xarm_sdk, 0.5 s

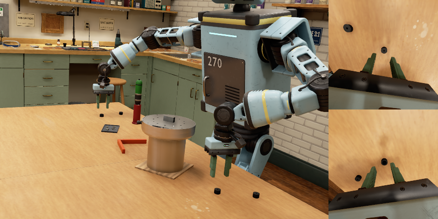R 324 -686 60, 0 0 -100, 97 -25 0, 40. L 322 318 73, 0 0 -100, 96 -26 0, 40. Base. Camera 1149 1226 572, -53 -82 -24, -85 52 8
right.set_servo_cartesian([324.5, -686.4, 60.3, -179.7, -0.1, 75.6])
right.set_gripper_position(311)
left.set_servo_cartesian([322.0, 318.4, 73.2, -179.7, -0.2, 74.8])
left.set_gripper_position(312)
base.move(0.0, 0.0, 0.0)

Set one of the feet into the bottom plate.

right.set_servo_cartesian([327.7, -687.8, 18.1, -179.8, 0.0, 75.5])
left.set_servo_cartesian([322.1, 318.3, 73.1, -179.7, -0.2, 74.8])
